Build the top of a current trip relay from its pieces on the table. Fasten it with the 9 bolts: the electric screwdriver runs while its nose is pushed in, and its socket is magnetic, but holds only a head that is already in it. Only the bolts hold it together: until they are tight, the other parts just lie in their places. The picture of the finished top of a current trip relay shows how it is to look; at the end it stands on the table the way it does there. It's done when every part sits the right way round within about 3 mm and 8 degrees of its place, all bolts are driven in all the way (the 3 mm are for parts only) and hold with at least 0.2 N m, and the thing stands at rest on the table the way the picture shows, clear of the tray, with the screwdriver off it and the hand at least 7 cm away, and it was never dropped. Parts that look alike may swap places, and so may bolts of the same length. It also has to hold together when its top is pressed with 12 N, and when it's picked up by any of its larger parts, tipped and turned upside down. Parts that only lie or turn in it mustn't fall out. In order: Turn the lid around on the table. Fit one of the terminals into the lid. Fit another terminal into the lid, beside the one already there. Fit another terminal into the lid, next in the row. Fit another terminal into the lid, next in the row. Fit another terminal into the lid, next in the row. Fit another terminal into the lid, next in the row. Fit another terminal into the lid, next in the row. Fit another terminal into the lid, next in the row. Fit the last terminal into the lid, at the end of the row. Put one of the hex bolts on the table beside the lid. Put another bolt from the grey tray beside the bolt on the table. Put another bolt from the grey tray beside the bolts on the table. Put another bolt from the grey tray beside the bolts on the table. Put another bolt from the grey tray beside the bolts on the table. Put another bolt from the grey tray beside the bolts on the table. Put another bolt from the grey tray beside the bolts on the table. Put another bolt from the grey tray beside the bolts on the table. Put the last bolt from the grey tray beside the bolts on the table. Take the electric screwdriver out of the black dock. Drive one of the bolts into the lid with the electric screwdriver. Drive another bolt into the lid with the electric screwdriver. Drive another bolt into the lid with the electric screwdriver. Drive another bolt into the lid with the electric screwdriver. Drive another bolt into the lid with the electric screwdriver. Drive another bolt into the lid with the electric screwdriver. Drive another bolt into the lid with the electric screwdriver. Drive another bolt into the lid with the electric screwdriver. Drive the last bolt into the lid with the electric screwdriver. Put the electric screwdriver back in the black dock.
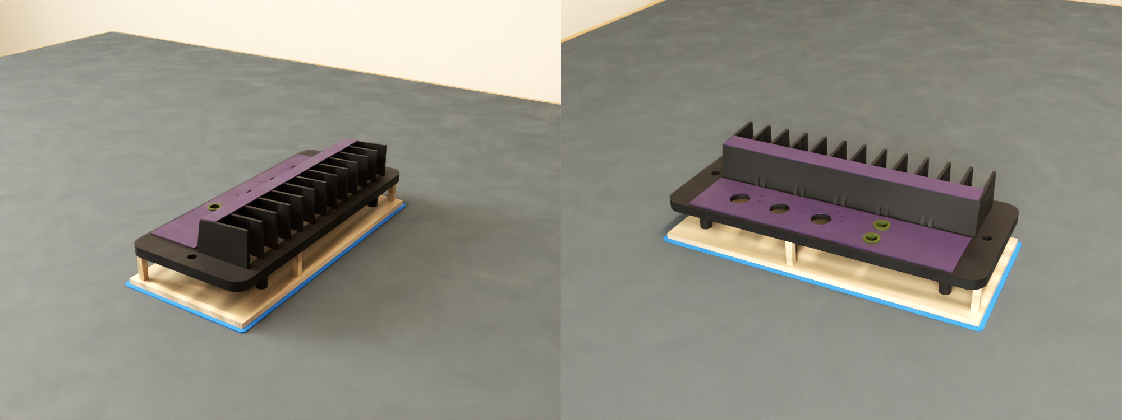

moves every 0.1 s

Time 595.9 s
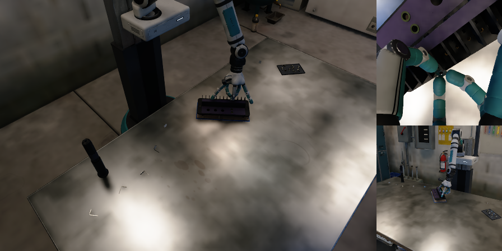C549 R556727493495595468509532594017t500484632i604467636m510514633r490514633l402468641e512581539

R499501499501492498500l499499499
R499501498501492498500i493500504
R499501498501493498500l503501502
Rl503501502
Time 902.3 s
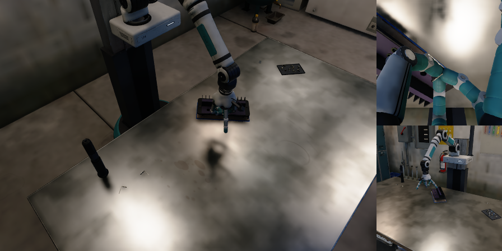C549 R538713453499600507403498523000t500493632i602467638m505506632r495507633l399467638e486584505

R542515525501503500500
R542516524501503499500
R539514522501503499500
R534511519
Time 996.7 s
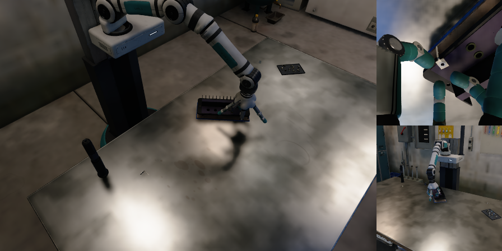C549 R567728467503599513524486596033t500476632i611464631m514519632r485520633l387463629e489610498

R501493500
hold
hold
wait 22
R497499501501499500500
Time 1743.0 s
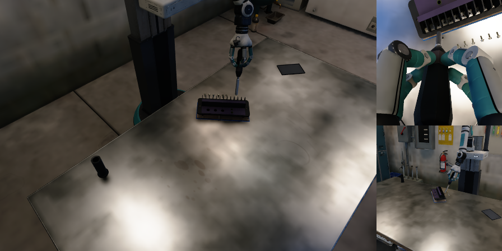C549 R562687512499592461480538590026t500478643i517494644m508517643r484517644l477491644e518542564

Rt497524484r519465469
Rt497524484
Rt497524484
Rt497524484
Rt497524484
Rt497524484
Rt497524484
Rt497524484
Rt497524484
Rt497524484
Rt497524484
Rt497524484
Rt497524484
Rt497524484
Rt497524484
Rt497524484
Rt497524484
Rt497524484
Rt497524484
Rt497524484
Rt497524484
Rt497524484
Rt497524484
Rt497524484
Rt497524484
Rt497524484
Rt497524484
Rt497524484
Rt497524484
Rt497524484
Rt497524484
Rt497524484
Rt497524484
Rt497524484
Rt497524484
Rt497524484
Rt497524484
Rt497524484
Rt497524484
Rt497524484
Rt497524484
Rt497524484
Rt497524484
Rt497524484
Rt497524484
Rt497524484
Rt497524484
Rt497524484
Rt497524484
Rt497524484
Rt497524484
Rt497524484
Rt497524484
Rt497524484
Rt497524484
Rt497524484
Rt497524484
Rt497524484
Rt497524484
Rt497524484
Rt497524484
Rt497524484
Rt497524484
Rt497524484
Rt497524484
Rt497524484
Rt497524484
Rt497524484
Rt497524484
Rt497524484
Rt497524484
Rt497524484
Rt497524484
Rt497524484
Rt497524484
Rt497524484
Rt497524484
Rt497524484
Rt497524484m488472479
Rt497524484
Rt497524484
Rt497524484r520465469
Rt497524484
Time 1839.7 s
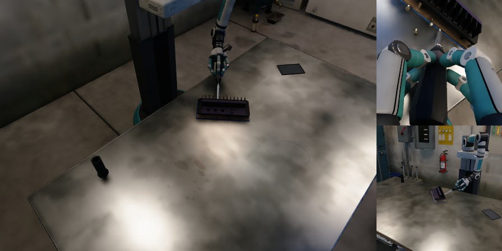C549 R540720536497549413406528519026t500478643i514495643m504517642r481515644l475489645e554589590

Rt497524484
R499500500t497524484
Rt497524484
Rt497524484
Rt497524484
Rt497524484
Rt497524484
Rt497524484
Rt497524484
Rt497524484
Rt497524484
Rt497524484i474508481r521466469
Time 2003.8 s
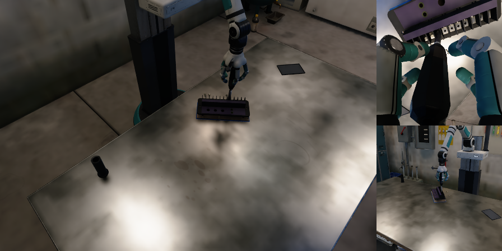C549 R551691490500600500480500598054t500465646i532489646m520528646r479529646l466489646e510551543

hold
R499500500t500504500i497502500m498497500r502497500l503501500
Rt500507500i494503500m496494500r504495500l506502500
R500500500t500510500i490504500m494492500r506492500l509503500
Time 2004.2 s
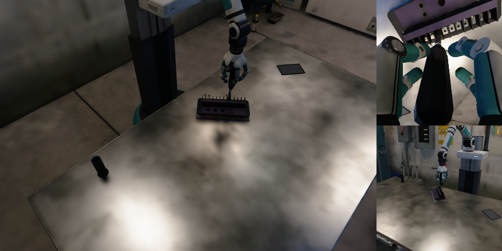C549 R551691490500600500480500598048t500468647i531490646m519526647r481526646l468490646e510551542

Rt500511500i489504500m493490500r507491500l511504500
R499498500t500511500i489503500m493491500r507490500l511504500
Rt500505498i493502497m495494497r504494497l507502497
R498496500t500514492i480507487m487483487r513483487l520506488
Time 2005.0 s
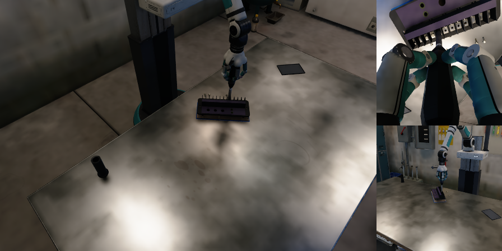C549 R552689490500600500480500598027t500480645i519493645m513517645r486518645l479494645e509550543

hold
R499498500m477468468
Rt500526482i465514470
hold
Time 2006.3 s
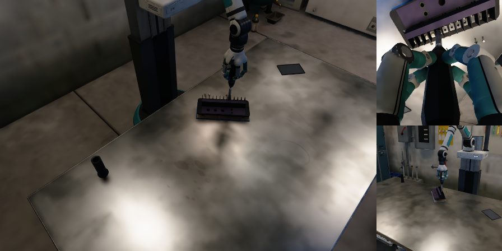C549 R552688490500600500480500598026t500480644i520493645m512517645r486518645l479494644e509549544

R499496502r526470468
R500495507499500500500
R502493515496497502500
R505495524492494505500
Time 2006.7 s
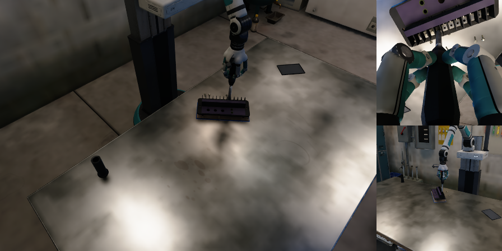C549 R552687493499600498478502598026t500480644i520493645m512517645r486518645l479494644e510547546

R508499533487491509500
R509502539484488511500
R510504541483487511500l536508472
R506507542483487511500
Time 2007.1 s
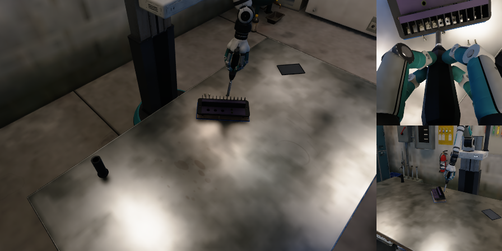C549 R556688507487596475462519591026t500480644i520493645m512517645r486518645l479494644e517544558

R499511545483487512500
R494515547483487512500r527470468
R488521552481485512500i465515470m477468467
R483529556479484514500
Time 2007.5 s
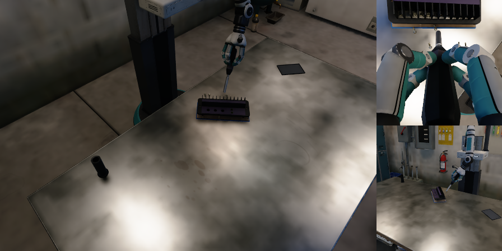C549 R553695526480583447440532574026t500480644i519493645m512517645r486518645l480494644e530548573

R478533557478483514500
R474534553478484514500
R471533547479484513500i466516470
R472533542481485513500
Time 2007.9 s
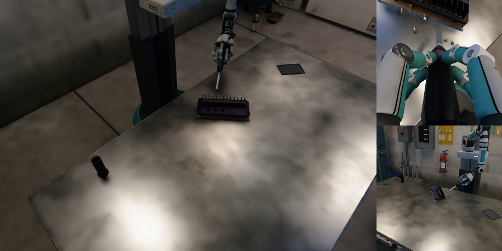C549 R545707546481560422421538548026t500480644i519493645m512517645r486518645l480494644e549571598

R473533537482486512500
R474534530484488511500
R476532521487490509500t500525483m477467467r528471467
R484525510492494506500i466515471
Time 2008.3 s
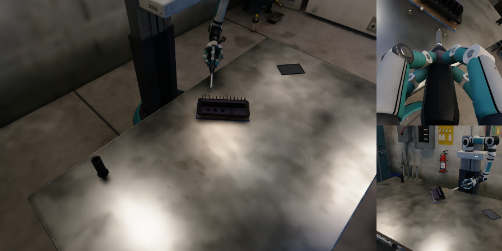C549 R533722561492532406407532519026t500480644i519494644m512517645r485517645l479494644e552601624

R492516502496497503500
R497508498l535509473
R499503497
hold
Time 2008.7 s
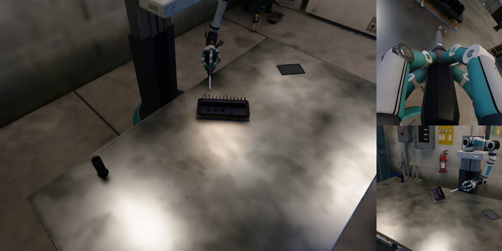C549 R531727561493529404406530515026t500480644i519493644m512517645r486517645l479494644e551609626

hold
Ri466516471r529471467
hold
Rt499525483m477467466
Rt499525483
Rt499525483
Rt499525483
Rt499525483
Rt499525483
Rt499525483
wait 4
Rt499524484
Rt499524484
Rt499524483r530471466
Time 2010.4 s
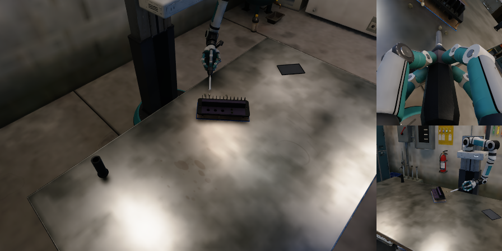C549 R531727560493529405406530516026t500480644i519493644m512517645r486517645l479494644e551609626

Rt499524483m477467465
Rt499524484l535508474
Rt499524484i466517471m477467467
Rt499524484m477468467
Rt499524484
Rt499524484
Rt499524484m476467466
Rt499524484l535507474
Rt499524484
Rt499524484m477468467
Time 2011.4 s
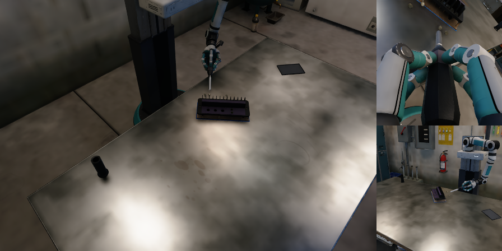C549 R531727560493529405406530516026t500480644i519493644m513517645r486518645l480494644e551609626

Rt499524484i466518471
Rt499524484m477467466
Rt499524484r530471465
Rt499524484
Rt499524484
Rt499524484i466518470
Rt499524484m476468466
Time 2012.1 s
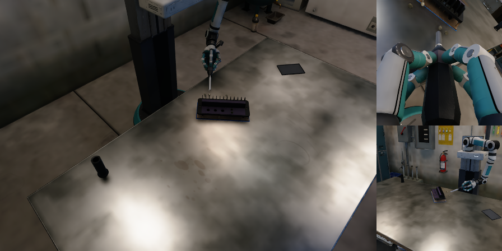C549 R531727560493529405406530516026t500480644i519493645m513517645r487518645l480494644e551609626

R499499497t499524484l534506474
R500498493500501500500t499524485r529471466
R501498489501503500500t499524484
R502498486501503501500t499524484i466519470l534506475
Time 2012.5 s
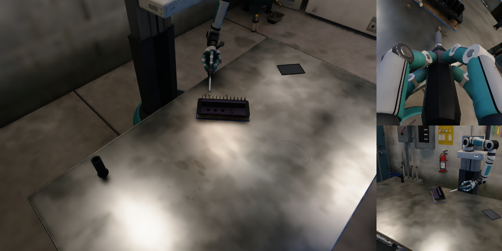C549 R532727557491530405406529518026t500480644i519493645m513517645r487518645l480494644e552608622

R501499486501502501500t499524484
R499498488t499524484
R498498490t499524484
R497498491t499523485
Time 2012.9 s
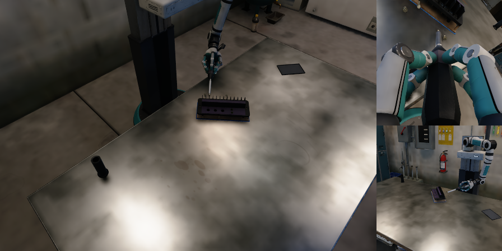C549 R532727552489530405406528520026t500480644i520493645m513517645r486518645l480494644e554607615

R497499490t499523485
R497499489t499523484
R498499489t499523485
R498499490t499523485
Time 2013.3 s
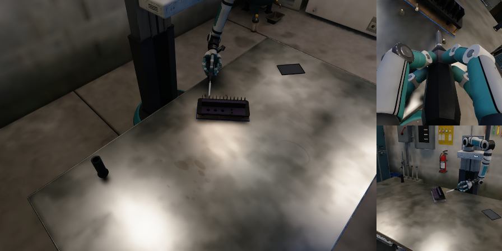C549 R531727547489530405406528520026t500480644i520493645m513517645r486518645l480494644e555608610

R498499489t499523485r530472466
R498498489t499523485
R498498489t499523485l534506476
R498499490t499523485
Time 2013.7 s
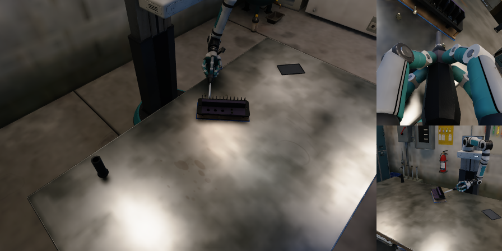C549 R531727543489530405406528520026t500480644i520493645m513517645r487518645l480494644e556608604

R498499491t499523485
R499498493t499523485
R498497496t499523485
Rt499523485
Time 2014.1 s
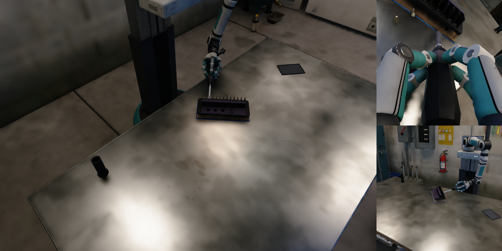C549 R531727540489530405406528520026t500480644i520493645m513517645r487518645l480494644e556608600

R499495501502500499500t499523485
R500490503505500499500t499523485i466520470
R500483502510500499500t499523485
R499477501515500498500t499523485
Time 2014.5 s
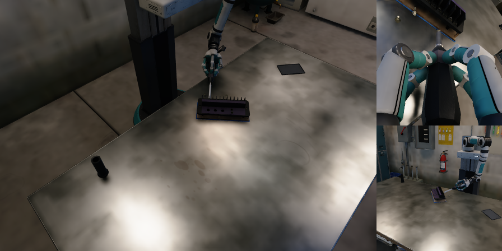C549 R531722541490541409406527522026t500480644i520493645m513517645r486518645l480494644e556600599

R498477500515500498500t499523485
R498481499513500499500t499523485l533505476
R499489499508500499500t499523485
R499495500t499523485m476467465
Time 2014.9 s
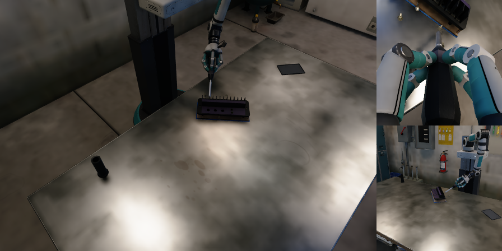C549 R531717541491555417407525526026t500480644i520493645m513517645r486518645l480494644e553582592

Rt499523485
R499498500t499523485
Rt499523486
Rt499523486
Rt499523485
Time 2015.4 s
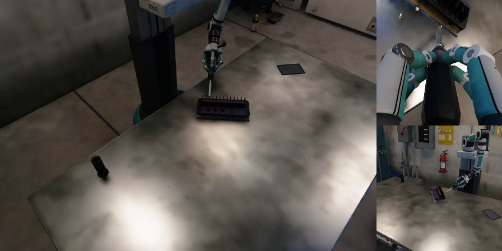C549 R531717541491555417407525527026t500480645i520493645m513517645r487518645l480493644e552582592

Rt499523485l533506477
Rt499523485i466520469
Rt499523485
Rt499523485
Rt499523485
Rt499523485
Rt499523485
Rt499523485
Rt499523485
Rt499523485
Rt499523485
Rt499523485
Rt499523485
Rt499523485
Rt499523485
Rt499523485
Rt499523485
Rt499523486r531472466l532505478
Rt499523486
Rt499523486i466521469
Rt499523486
Rt499523485
Rt499523485
Rt499523485
Rt499523485
Rt499523485
Rt499523485
Rt499522485
Rt499522485
Rt499522485
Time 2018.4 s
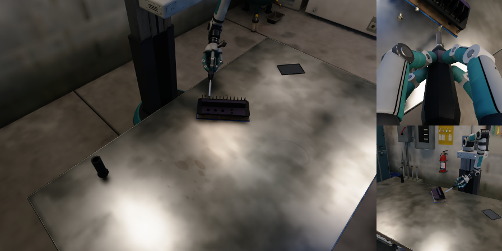C549 R531717541491555417407525527026t500480644i520493645m513517645r487518645l480493644e552582592

Rt499522486
Rt499522486
Rt499522486
Rt499522486
R500498500500502500500t499522486
R507498496500506500500t499522486l531505479
R514497492500510500500t499522486
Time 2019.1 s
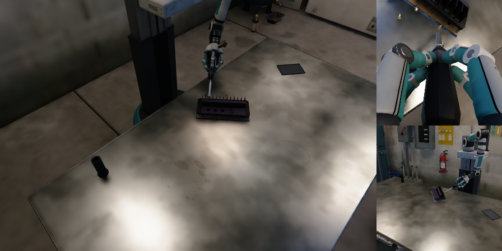C549 R531716541489555417407525528026t500480644i520493645m513517645r487518645l480493644e552581591

R517496489500513500500t499522486
R516496488500512500500t499522486
R509498491500507500500t499522486
R501500495t499522486r531473465
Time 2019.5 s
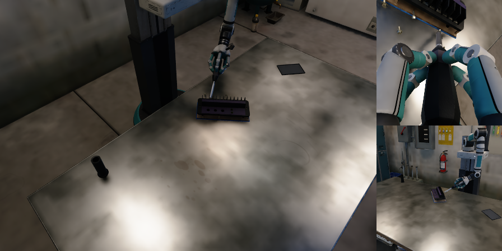C549 R538716536475555420414524544026t500480644i520493645m513517645r487518645l480493644e551580586

Rt499522486
R498499500t499522486
Rt499522486
Rt499522486i466521468
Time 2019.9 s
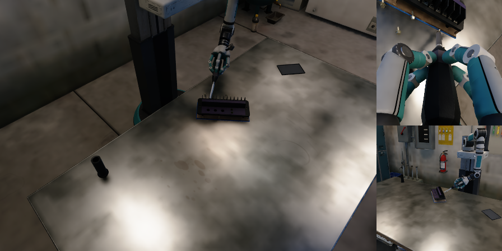C549 R538716535475554420414524544026t500480644i520493645m513517645r487518645l480494644e551580586

Rt499522486
Rt499522486
Rt499522486
R499499499t499522486
R498499497t499522486
Rt499522486
Rt499522486
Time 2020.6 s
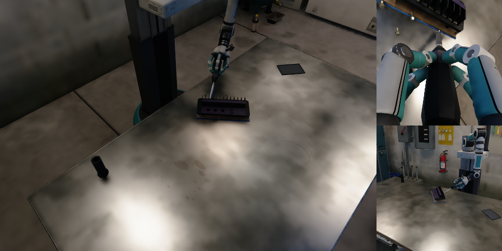C549 R538716535475554420414524544026t500480644i520493645m513517645r487518645l480494644e551580585

Rt499522486
Rt499522486
Rt499522486m476467464
Rt499522486l531505480
Rt499522486
Rt499522486
R498499499t499522486
R498500498t499522486
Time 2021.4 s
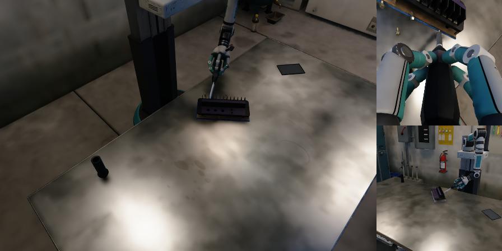C549 R538716534475554420414524544026t500480644i520493645m513517645r487518645l480493645e551580585

R498500498t499522486i466522468
R498500499t499522486
R498500499t499522486
R498500499t499521486r532473465
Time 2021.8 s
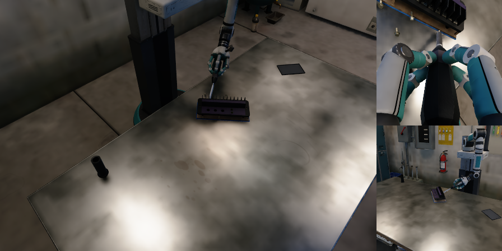C549 R537717534475554420414524544026t500480644i520494645m513517645r487518645l480493645e551581584

R498500499t499521486
R498500499t499521486
R498499498t499521486
R498500498t499521487i467522469
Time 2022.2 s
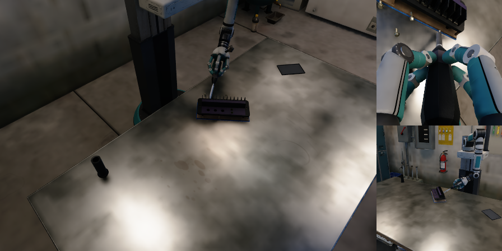C549 R537717533475554420414525544026t500480644i520493645m513517645r487518645l480493644e551582583

R498500498t499521487
Rt499521487
Rt499521487l530505480
Rt499521487
Rt499521487i466522468
Rt499521487
Rt499521486
Rt499521487i467522469
Rt499521487
Rt499521486
Rt499521487i466522468
Rt499521487
Rt499521486
Rt499521487i467522469
Rt499521487
Rt499521487
Rt499521487i466522468
Rt499521487
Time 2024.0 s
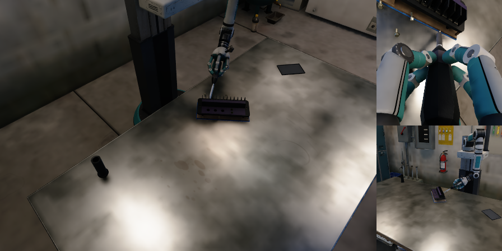C549 R537718533475555420414524544026t500480644i520493645m513517645r487518645l480493644e551582583

Rt499521487i467522468
Rt499521487i467522469
Rt499521487
Rt499521487i467522468
Rt499521487
Rt499521487
Rt499521487
Rt499521487i467522469
Rt499521487
Rt499521487
Rt499521487i467522468l530505481
Rt499521487
Rt499521487
Rt499521487
Rt499521487
Rt499521487
Rt499521487
Rt499521487
Rt499521487
Rt499521487
Rt499521487
Rt499521487
Rt499521487
Rt499521487
Rt499521487
Rt499521487
Rt499521487
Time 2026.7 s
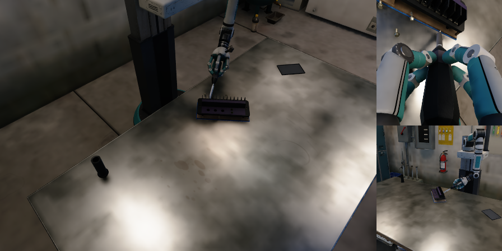C549 R537718533475555420414524544026t500480644i520493645m513517645r487518645l480493645e551582583

Rt499521487
Rt499521487
Rt499521487
Rt499521487l529505481
Rt499521487
Rt499521487r533474465
Rt499521487
R497499500t499521487
R497498501t499521487i467522469m475468465
R498498502t499521487
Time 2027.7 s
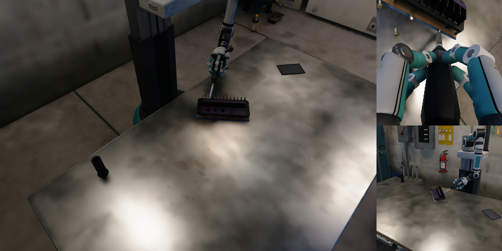C549 R537717533475555420414524544026t500480644i520493645m513517645r487518645l480494644e551581583

R500499502t499520487i467522468
Rt499520487
R499499501t499520487
R498499500t499520487
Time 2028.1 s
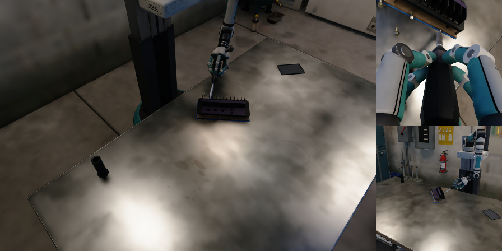C549 R537718534475554420414524544026t500480644i520494645m513517645r487518645l480493645e552582584

R498499499t499520488
Rt499520488
R498500499t499520487
R499501500t499520487
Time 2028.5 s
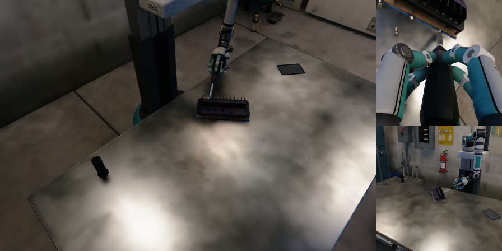C549 R537718533475554420414524544026t500480644i520494645m512517645r487518645l480493645e552582584

R499502500498500500500t499520488
R499502500t499520487i467523469
R499502500498500500500t499520487
R499501498497500501500t499520487
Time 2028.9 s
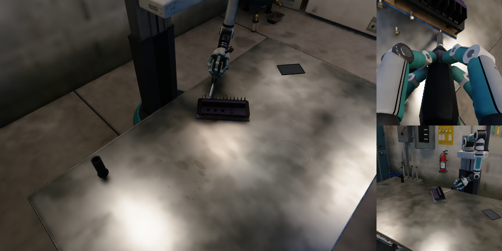C549 R537719534474552419414525543026t500480644i520494645m512517645r487518645l480493645e552584585

Rt499520487l529506481
R498498498t499520487
R497496497t499520488
R497496497t499520488
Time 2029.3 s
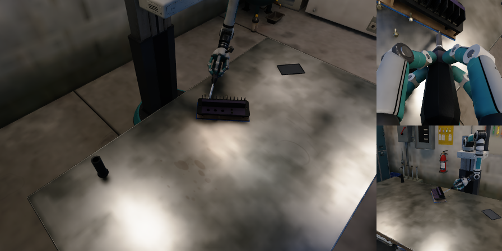C549 R537718533474551418413525543026t500480644i520494645m512517645r487518644l480494644e553585585

R498496498t499520487i467522468
R498496498t499520488m476467465
R498496498t499520487i466523467
R498496498t499520488i467523468l529505482
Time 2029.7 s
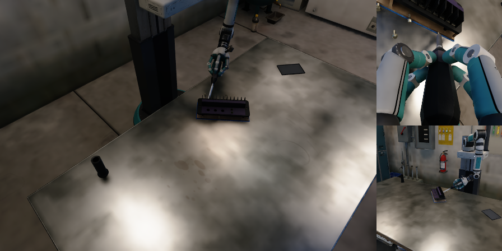C549 R537717533474551418413525543026t500480645i520493645m513517645r487518644l480494644e552584584

Rt499521488
R499497499t499521487
R499497499t499521487r532474466
Rt499521487
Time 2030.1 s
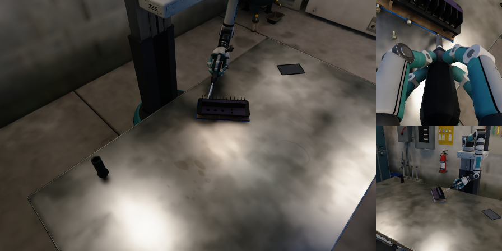C549 R537717533474551418413525543026t500480645i520493645m513517645r487518644l480493644e552583584

Rt499521487
Rt499521487
Rt499521487
Rt499521487
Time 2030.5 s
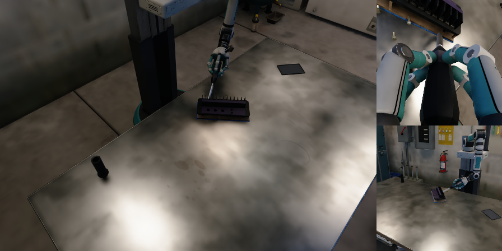C549 R537717532474551418413525543026t500480645i520493645m513517645r487518644l480493645e552583584

Rt499521487
Rt499521487
Rt499521487
Rt499521487
Rt499521487
Rt499521487
Rt499521487
Rt499521487
Rt499521487
Rt499521487l528506482
Rt499521487
Rt499521487
Rt499521487i467523467
Rt499521487
Rt499521487m475468465
Rt499521487
Rt499521487
Rt499521487i466523467
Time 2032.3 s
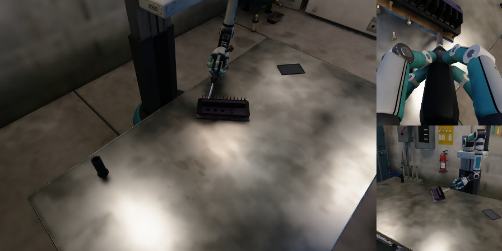C549 R537717533474551418413525543026t500480645i520494645m512517645r487518644l480494645e552583584

Rt499521487
Rt499521487
Rt499521487
Rt499521487
Rt499521486
Rt499521486
Rt499521487r533474466
Rt499521487
Rt499520487m476467465
Rt499520487
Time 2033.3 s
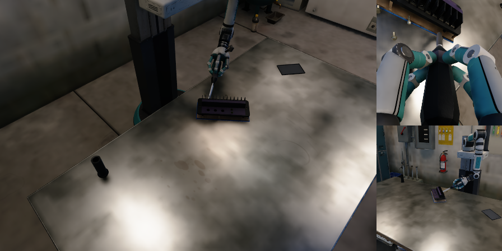C549 R537717533474551418413525543026t500480644i520494645m513517645r487518644l480494645e552583584

Rt499520487
Rt499520487
Rt499520487
Rt499520487
Rt499520487
Rt499520487
Rt499520487
Rt499520487
Rt499520487
Rt499520487
Rt499520487
Rt499520487r533474467
R499498501t499520487
R499497503t499520487
R499496506t499520487
R498493507501499499500t499520487
